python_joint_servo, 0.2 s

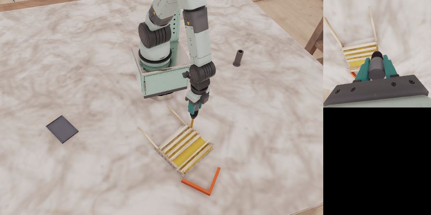R joints -14 24 1 134 -1 24 -10, 327 54 192, -2 -1 -100, -44 90 0, 36. Camera 901 -280 1010, -59 19 -78, 30 95 0
arm.servo_j([-0.243, 0.416, 0.013, 2.331, -0.023, 0.410, -0.176])
arm.gripper.move(0.036)

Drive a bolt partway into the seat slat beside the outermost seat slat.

arm.servo_j([-0.240, 0.424, 0.015, 2.335, -0.021, 0.398, -0.178])
arm.gripper.move(0.000)
